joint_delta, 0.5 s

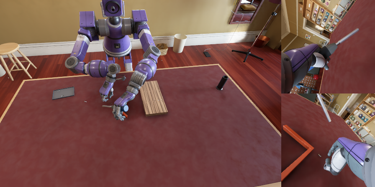R joints 95 25 -76 103 31 -114 110, 537 -96 26, -1 0 -100, 69 -72 0, 2, tips 18 34 106, 18 60 108, 6 43 74, -10 40 66. L joints 108 11 -62 48 75 -40 -46, 774 -6 140, 51 -3 -86, -39 88 -26, 0, tips 19 -67 114, 22 -74 125, 5 -43 121, -13 -61 121. Torso joints 328. Base. Camera 1218 14 789, -67 12 -73, 15 99 2

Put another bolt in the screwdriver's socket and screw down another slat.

R498489481453477570453501t500500500i500500500m500500500r500500499 L501501500501501498502500t503475480i500510499m500506497 B500500500
